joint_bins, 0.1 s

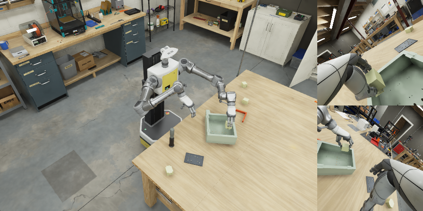R joints 74 74 -31 105 -102 98 -137, 576 -278 309, 0 0 -100, 100 0 0, 104, tips 9 -10 133, 25 112 135, 7 113 135, -11 113 131. L joints 75 29 -50 75 67 -51 3, 828 -34 163, 25 -20 -95, -57 76 -31, 43, tips 14 -21 134, 26 -80 135, 7 -80 135, -11 -47 60. Torso joints 553. Base. Camera 1325 -1341 1554, -52 51 -68, 71 71 -1

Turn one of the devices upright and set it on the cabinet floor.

128 128 128 128 128 128 128 255 128 128 128 128 128 128 128 128 128 128 128 128 128 127 126 126 126 128 128 70 128 128 129 128 128 128 128 128 128 128 128 128 128 128 128 128
